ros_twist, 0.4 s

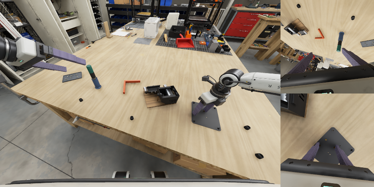R 448 -366 16, 1 0 -100, 28 -96 0, 69. L 531 311 279, 63 -39 -67, 17 91 -37, 128. Base. Head 0 48. Camera 149 0 512, 67 0 -74, 0 -100 0

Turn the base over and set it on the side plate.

right_twist: {linear: {x: 0.000, y: 0.000, z: 0.000}, angular: {x: 0.00, y: 0.00, z: 0.00}}
right_gripper: {position: 0.060}
left_twist: {linear: {x: 0.051, y: -0.048, z: -0.028}, angular: {x: -0.29, y: -0.94, z: -0.13}}
left_gripper: {position: 0.128}
cmd_vel: {linear: {x: 0.000, y: 0.000}, angular: {z: 0.000}}
head: {pan: 0.00, tilt: 0.00}
